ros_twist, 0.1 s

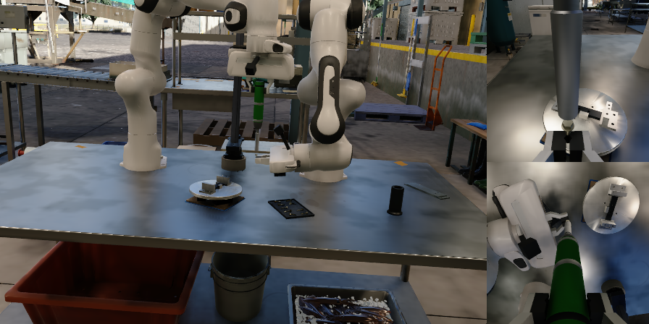R 431 104 1138, -1 0 -100, -26 -97 0, 30. L 429 114 916, 0 -99 -10, -100 0 0, 3. Camera 1883 149 1309, -96 -6 -27, -7 100 4

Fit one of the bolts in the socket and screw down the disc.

right_twist: {linear: {x: 0.004, y: 0.002, z: -0.009}, angular: {x: 0.00, y: 0.00, z: 0.00}}
right_gripper: {position: 0.000}
left_twist: {linear: {x: 0.000, y: 0.000, z: 0.000}, angular: {x: 0.00, y: 0.00, z: 0.00}}
left_gripper: {position: 0.000}
